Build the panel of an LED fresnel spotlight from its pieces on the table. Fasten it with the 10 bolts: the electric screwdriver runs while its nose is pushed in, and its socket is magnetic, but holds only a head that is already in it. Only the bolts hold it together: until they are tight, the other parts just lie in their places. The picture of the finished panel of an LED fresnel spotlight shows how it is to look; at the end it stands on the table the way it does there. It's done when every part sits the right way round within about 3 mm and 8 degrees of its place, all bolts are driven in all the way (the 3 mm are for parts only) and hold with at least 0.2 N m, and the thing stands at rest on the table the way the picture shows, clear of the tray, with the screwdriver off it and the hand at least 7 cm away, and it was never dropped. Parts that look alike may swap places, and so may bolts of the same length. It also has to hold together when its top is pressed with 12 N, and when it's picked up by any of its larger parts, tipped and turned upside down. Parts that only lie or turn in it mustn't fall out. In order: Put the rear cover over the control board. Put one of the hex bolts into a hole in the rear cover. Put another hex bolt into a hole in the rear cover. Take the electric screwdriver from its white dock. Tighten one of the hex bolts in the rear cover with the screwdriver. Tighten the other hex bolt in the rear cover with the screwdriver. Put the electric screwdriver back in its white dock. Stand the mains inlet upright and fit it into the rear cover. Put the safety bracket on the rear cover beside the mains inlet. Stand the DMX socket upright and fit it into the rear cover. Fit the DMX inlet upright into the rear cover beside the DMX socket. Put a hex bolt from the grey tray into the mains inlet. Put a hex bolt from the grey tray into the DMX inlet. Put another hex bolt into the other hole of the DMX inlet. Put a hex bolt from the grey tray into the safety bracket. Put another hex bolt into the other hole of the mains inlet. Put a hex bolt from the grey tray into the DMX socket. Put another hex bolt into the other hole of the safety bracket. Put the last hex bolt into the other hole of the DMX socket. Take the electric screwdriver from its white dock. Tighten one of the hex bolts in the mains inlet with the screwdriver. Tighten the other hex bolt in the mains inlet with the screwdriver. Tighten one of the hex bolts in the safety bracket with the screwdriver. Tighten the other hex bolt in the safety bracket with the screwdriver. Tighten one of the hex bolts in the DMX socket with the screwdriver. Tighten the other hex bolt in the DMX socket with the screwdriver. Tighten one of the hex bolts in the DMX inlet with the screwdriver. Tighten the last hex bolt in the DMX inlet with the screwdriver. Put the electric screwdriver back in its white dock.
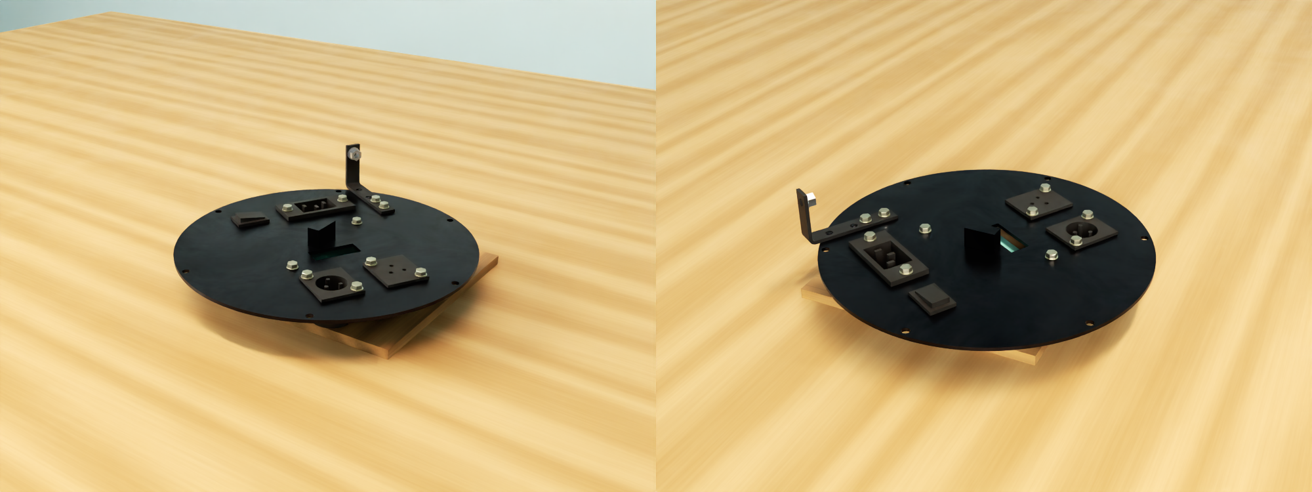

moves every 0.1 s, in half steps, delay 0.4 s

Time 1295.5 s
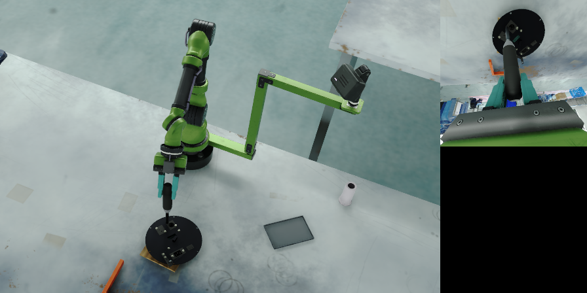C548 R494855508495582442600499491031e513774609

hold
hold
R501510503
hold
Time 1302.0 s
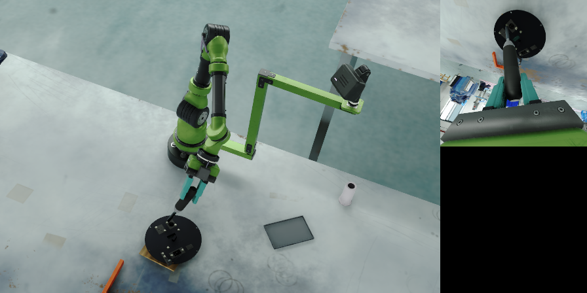C548 R509854507468578446594533492031e524774606

R474500501498502478500
R482504502498502484500
R489504502499500491500
hold
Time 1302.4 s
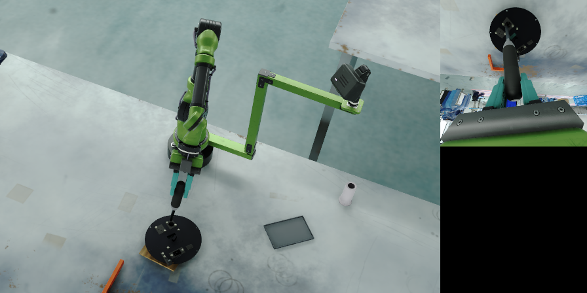C548 R502850507486581444599511492031e518774611

hold
hold
hold
hold
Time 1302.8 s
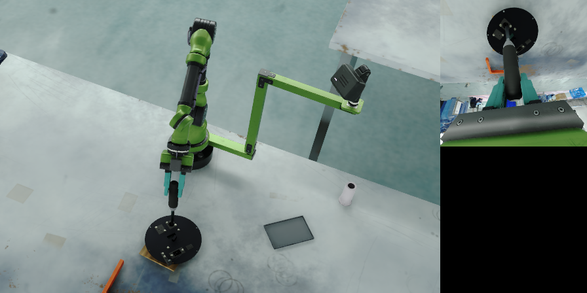C548 R498851507495582443600500491031e514774611

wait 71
R503500499501500498500
R507500498
R510502495
R511504494
R510504495
R508504497
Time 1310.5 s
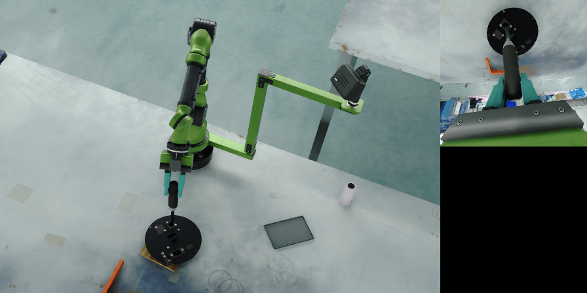C548 R498851507495582443600500491031e514774611

hold
hold
hold
hold
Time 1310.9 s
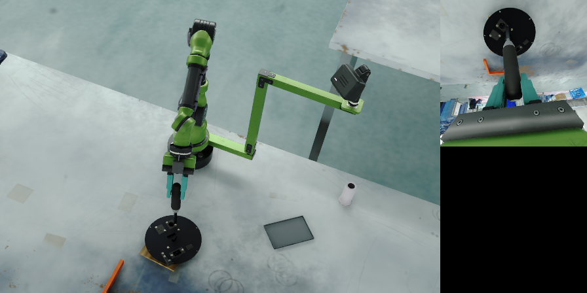C548 R501852506495582443600499491031e514774609

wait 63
R500500500499500497500
R497500501
hold
R498498499
hold
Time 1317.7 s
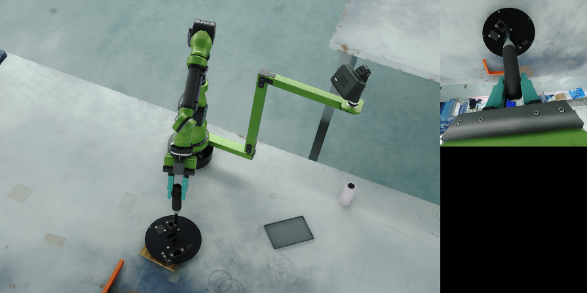C548 R501853506495582443600500491031e514774609

hold
hold
R499498502
hold
hold
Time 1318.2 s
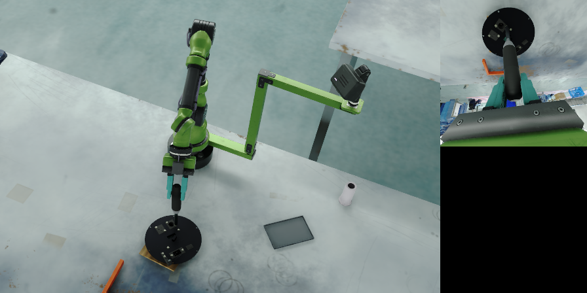C548 R501853506496582443600498491031e514774609

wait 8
R503498499
R508498497500500504500
R508498497502500507500
hold
hold
hold
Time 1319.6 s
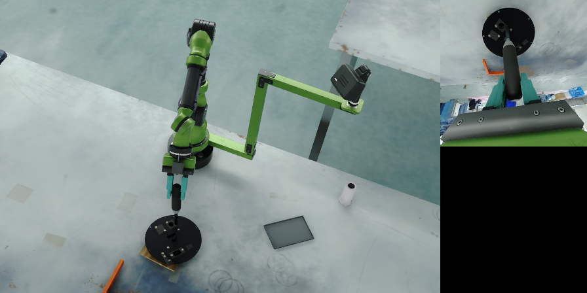C548 R501853506496582443600498491031e514774609

hold
hold
hold
hold
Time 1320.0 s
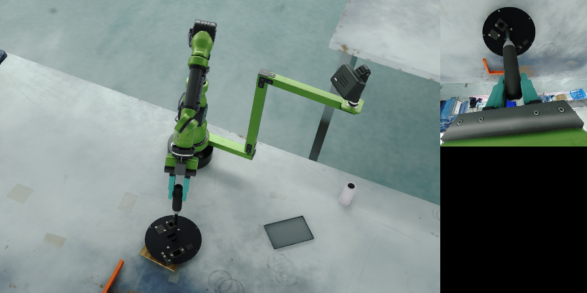C548 R502853506494582443600501491031e515774608

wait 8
R500500500503500499500
R501500498
R501498498503500499500
R501498498
hold
hold
hold
hold
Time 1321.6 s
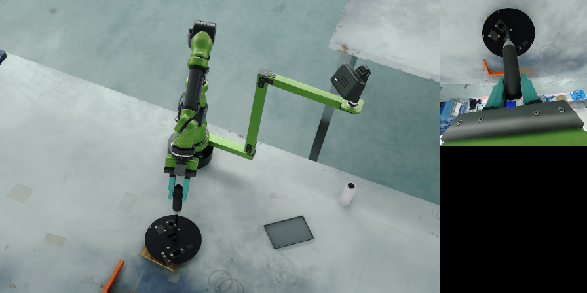C548 R502853505494583444600501491031e514773608

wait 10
R500498500499500502500
R500498500499500504500
hold
hold
R502498501
hold
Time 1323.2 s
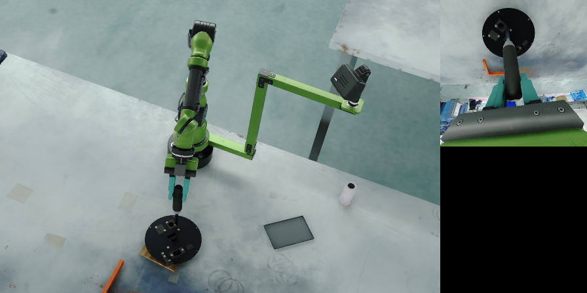C548 R502853505494583445600501491031e514773607

hold
hold
hold
hold
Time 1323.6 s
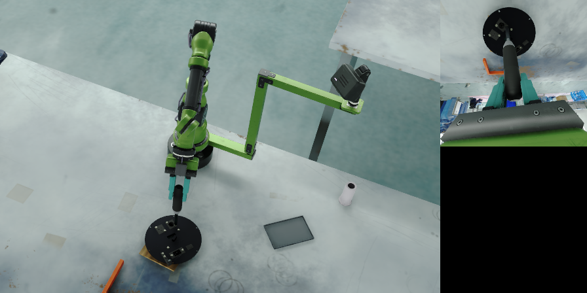C548 R502853505493583444600502491031e515773608

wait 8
R500500500
R500504500
R499506502
R499504502
R500502500
R500502500
R499504502
R501504503
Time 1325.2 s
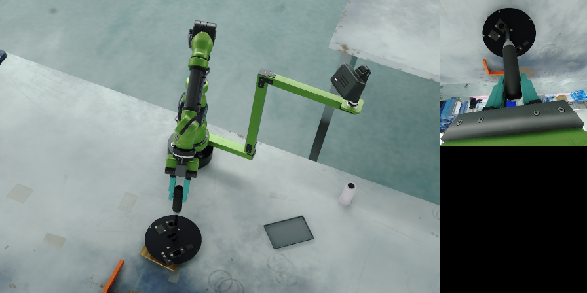C548 R502854505493583444600502491031e515773607

R501506503
R501510503
R501512503
R500510504
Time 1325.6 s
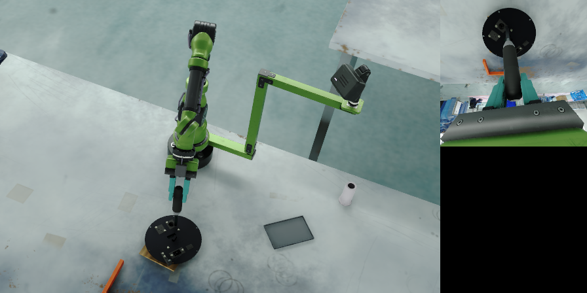C548 R502854505493583444600502491031e514773607

R499510504
hold
R499510502
R501512503
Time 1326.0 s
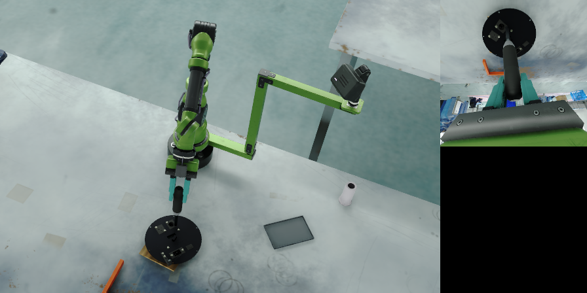C548 R502855505493582444600503491031e515773607

hold
R499512502
hold
hold
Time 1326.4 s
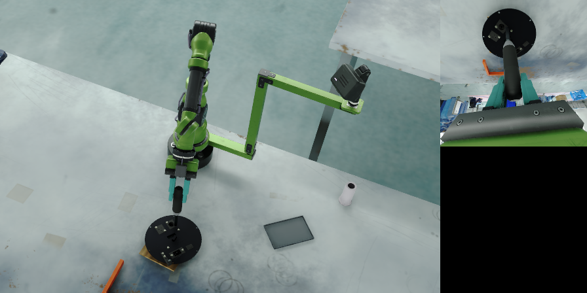C548 R502855505493582443600502491031e514773607

hold
hold
hold
hold
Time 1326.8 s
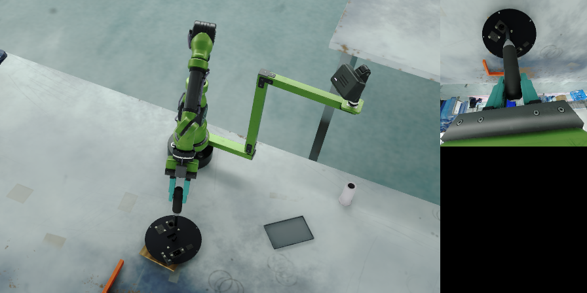C548 R502855505493582444600502491031e514773607

hold
R501510503
hold
hold
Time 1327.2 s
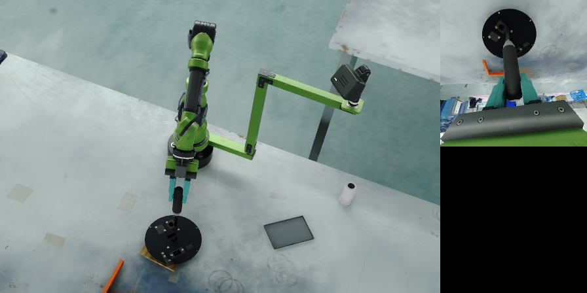C548 R502855505493582444600502491031e514773607

hold
R499510502
hold
hold
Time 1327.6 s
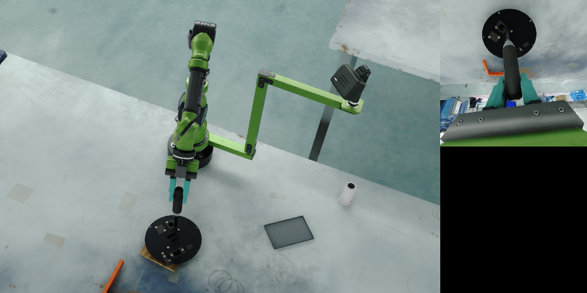C548 R502856505493582444600503491031e514773607

R499510502
hold
R500512504
hold
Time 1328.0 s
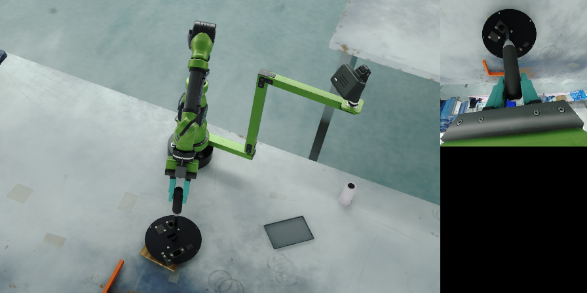C548 R502856505493582444600502491031e514773607

hold
hold
R499512504
hold
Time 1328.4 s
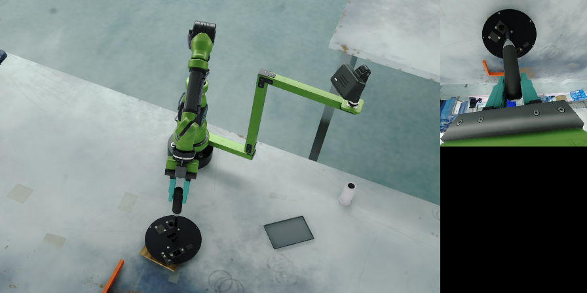C548 R502856505493582444600502491031e514773607

hold
hold
hold
R499512504
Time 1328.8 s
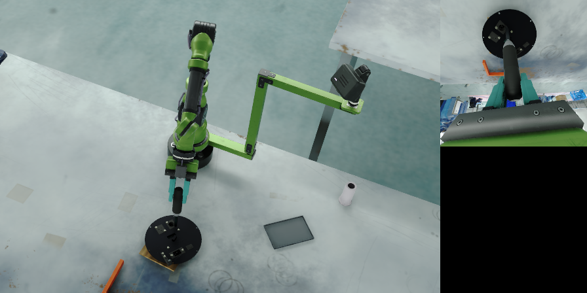C548 R502856506493582443600502492031e514773607

hold
hold
hold
hold
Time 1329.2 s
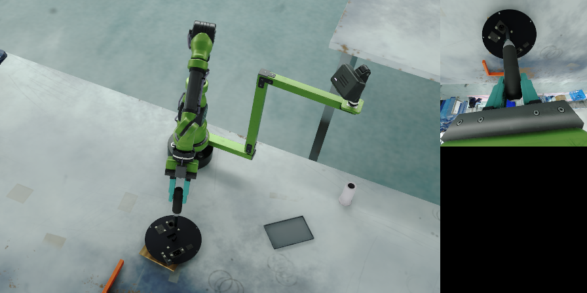C548 R502856506493582443600502492031e514773607

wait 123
R499510502
R501506498
R501502498
R501498498
R504498500501500503500
R511498500500500506500
R520500499501502513500
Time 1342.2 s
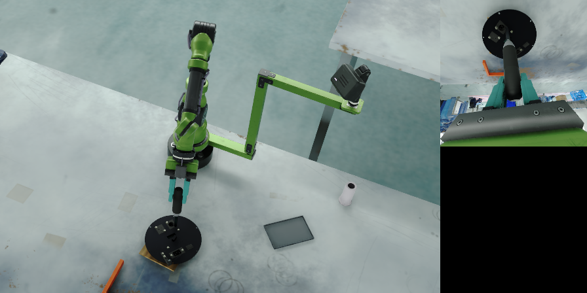C548 R502856505493582444600502491031e514773606

R529502498503500520500
R537506497503500525500
R542508497504500529500
R545512496505500532500
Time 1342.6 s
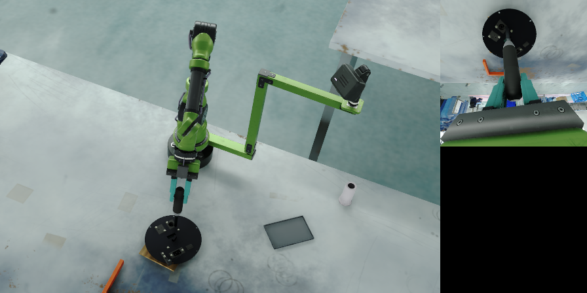C548 R503855505491583444600505492031e515773607

R545514496506500530500
R539514498504500527500
R533512498502500522500
R523506496502500516500
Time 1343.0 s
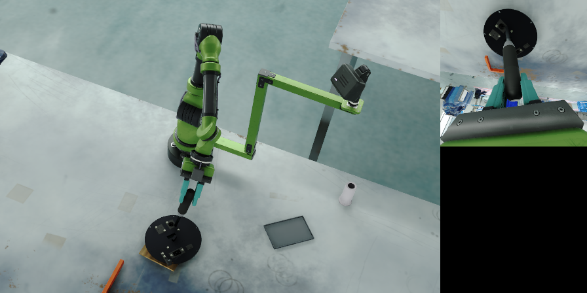C548 R510856504475580446597524491031e519773604

R514498497
R500486500501500498500
R489476502498498493500
R491468501498498493500
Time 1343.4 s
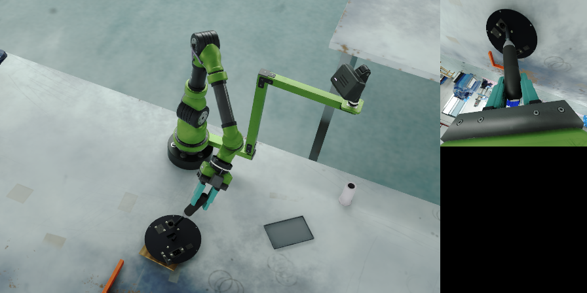C548 R519859504459574447590544491031e514773592

R497464501
R512466502504496501500
R526472504510490502500
R544480504516482502500
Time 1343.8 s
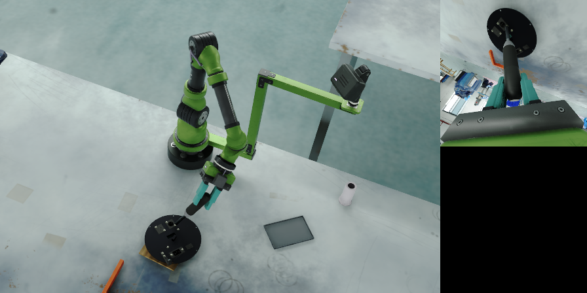C548 R519857504459575448590544492031e516773594

R558488505521476502500
R567494509525474503500
R569494509525472501500
R569494509523470500500
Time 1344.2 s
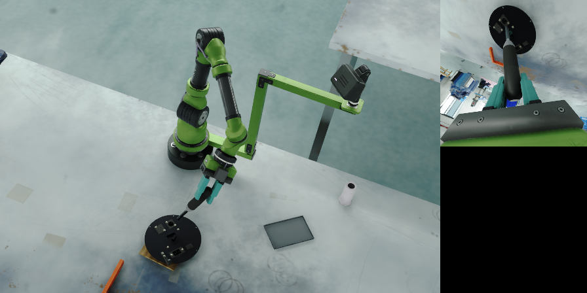C548 R521850504462577449590543497031e519773600

R571494510522470500500
R572492513520470497500
R572492513520470497500
R572492513520468497500
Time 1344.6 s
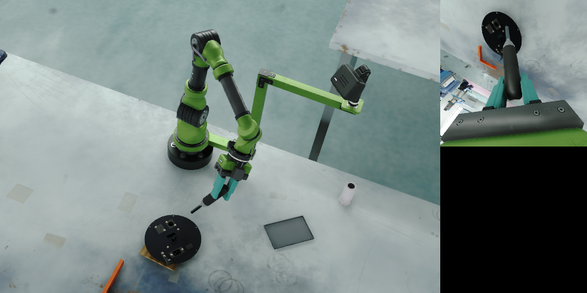C548 R535848506470585456588542521031e515773594

R572494515520468497500
R575494518519468495500
R575492518517468494500
R575492518517466494500
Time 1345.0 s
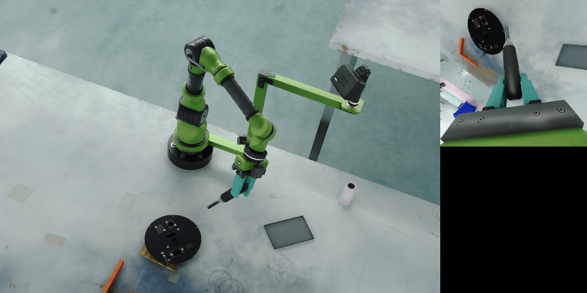C548 R551847509480591465581536547031e511774584

R573492522517466494500
R573492522516468493500
R575492522514468492500
R574492524512466490500
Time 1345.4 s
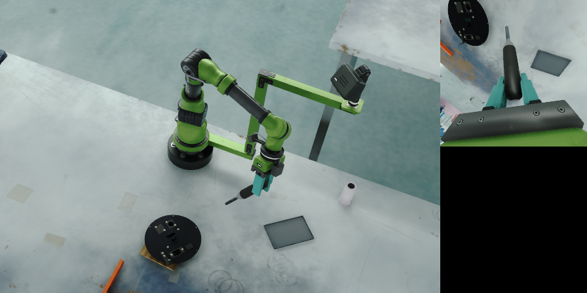C548 R566845512491596475568525569031e510777572

R574492526513466488500
R575492529513466488500
R576490531511466489500
R576490531509466486500
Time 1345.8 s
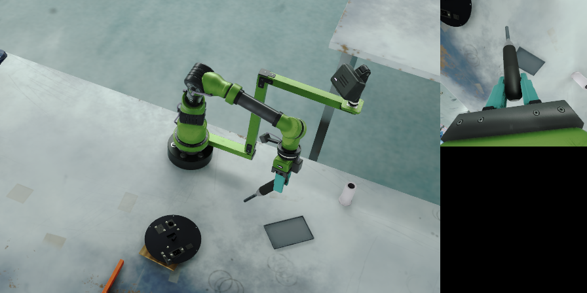C548 R580844516499599484552514584031e514781562

R574490531509468486500
R573490532509468486500
R574488535508466486500
R574488535506466483500
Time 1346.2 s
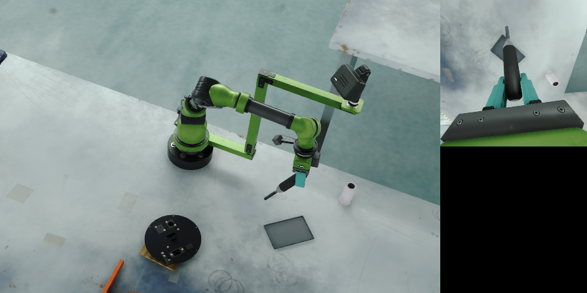C548 R597843522510599495529502596031e520786554

R572488536507468481500
R571488538505470481500e539530483
R572486541505468481500
R570488542503468480500
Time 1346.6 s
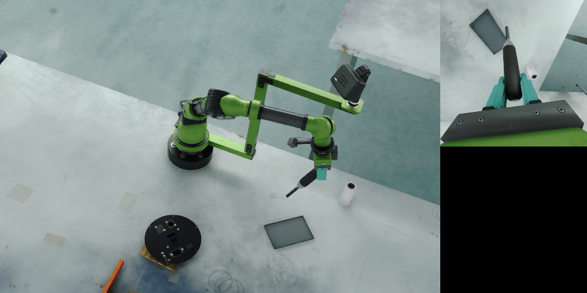C548 R615840530522597507501493600031e529792549

R570490542503470480500
R569488544503470480500
R568488545502470477500
R565488544500472477500
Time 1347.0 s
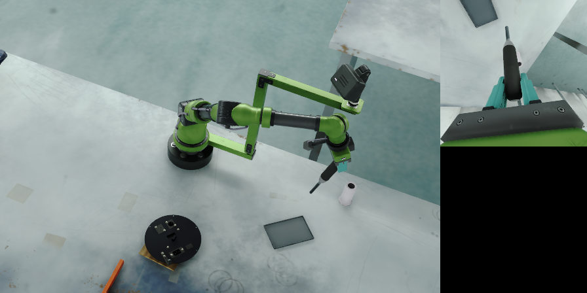C548 R631838538532593517476490597031e538799546

R560490540501476481500
R541500527501484487500
R518510513500492494500
R505510504
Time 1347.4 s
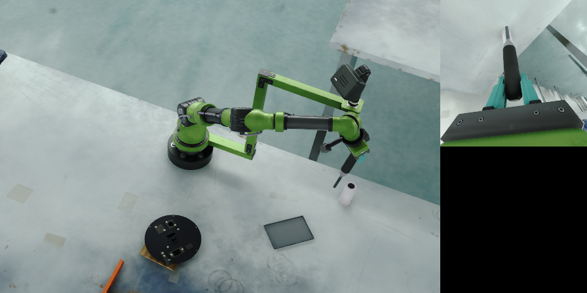C548 R646836548541587528453494588031e548805547

hold
R499500497501500498500
hold
hold
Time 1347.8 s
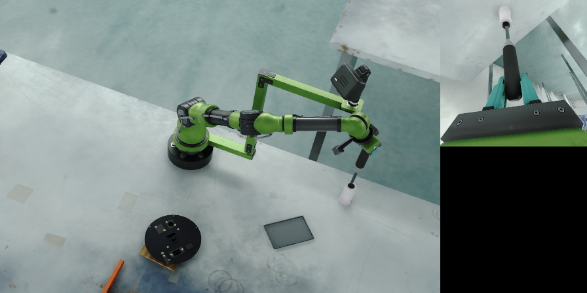C548 R655836554546582534442499581031e555809549

hold
hold
hold
hold
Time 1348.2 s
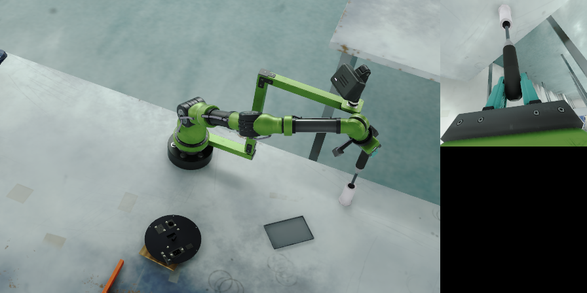C548 R655837553546582534442499581031e554809548

hold
hold
hold
R500498500
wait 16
R500502500
R500514500
R500530500
R499544502
R499554502e490522475
R500560500
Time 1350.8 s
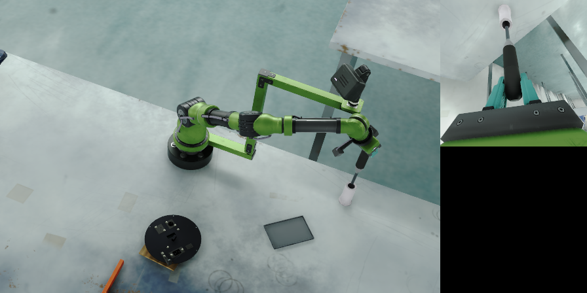C548 R655837554546582534441499581031e554809548

R501562498
R498552499
R496538499
R498524499
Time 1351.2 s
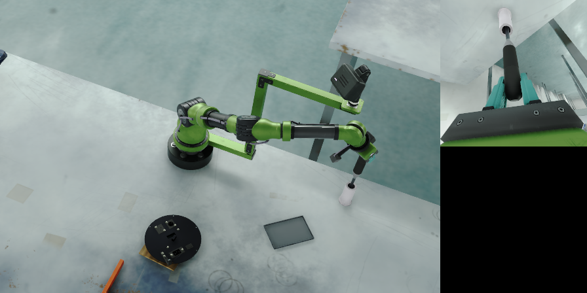C548 R655846554546582534441499581031e552812544

R500516500
R500512500
R499512497
hold
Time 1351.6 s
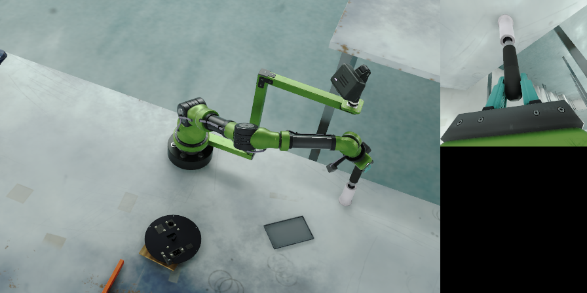C548 R655857554546582534442499581031e551816540

hold
hold
R499500502
hold
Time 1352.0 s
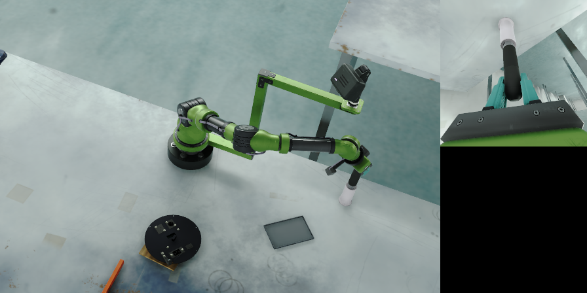C548 R655861554546582534442500581031e551817539

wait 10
R500502500500500500517
hold
hold
hold
R500500500
hold
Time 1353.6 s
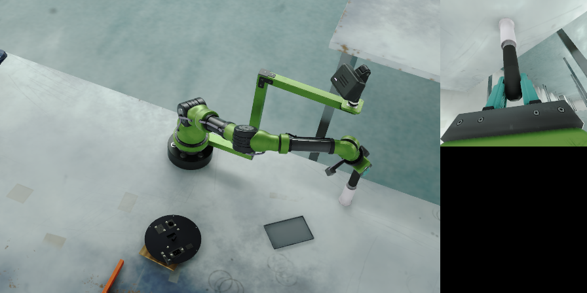C548 R655861554547582534442500581031e550817539

hold
hold
hold
hold
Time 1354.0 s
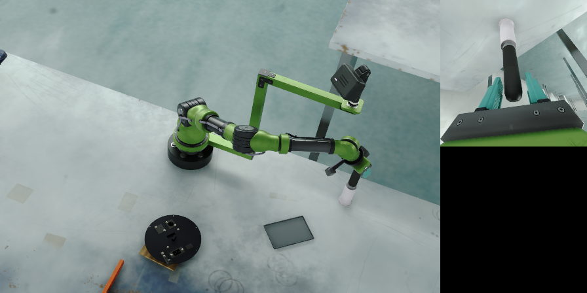C548 R655861554547582534442500581048e550817539

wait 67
R500496500
R500484500
R500470500
R500456500
R500450500
R500446500
R494448498501500503504
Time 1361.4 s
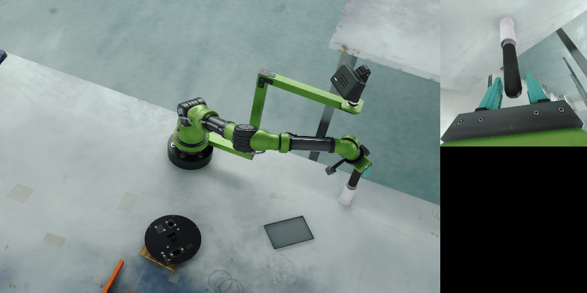C548 R655859554547582534442500581048e550817540

R481456488500502504500
R466466478499506508503
R442480461497510514500e464476493
R424492447495514519500
